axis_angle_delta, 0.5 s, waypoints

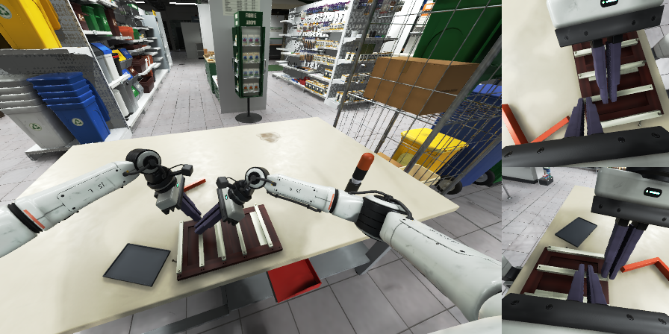R 495 51 38, -1 75 -66, 100 1 0, 7. L 548 60 37, -3 -31 -95, -100 7 1, 6. Base. Head -16 38. Camera 152 -24 531, 76 -22 -61, -27 -96 0

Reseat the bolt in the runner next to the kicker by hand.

right position: -0.1 -0.2 -0.7; rotation: -0.81 0.16 -0.57 0.6; gripper: 0.9
left position: 0.2 0.0 0.0; rotation: 0.00 -0.02 -1.00 17.1; gripper: 0.0
base: 0.0 0.0 0.0
head: 0.1 0.0
